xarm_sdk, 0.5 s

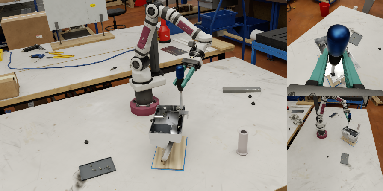R 393 31 306, 38 -76 -53, -89 -45 0, 30. Camera 1382 -471 818, -85 29 -45, 37 92 -10
arm.set_servo_cartesian([393.3, 30.6, 306.1, -179.6, -57.9, -63.7])
arm.set_gripper_position(317)

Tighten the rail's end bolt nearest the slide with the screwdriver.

arm.set_servo_cartesian([393.4, 30.2, 302.9, -180.2, -58.1, -63.3])
arm.set_gripper_position(0)
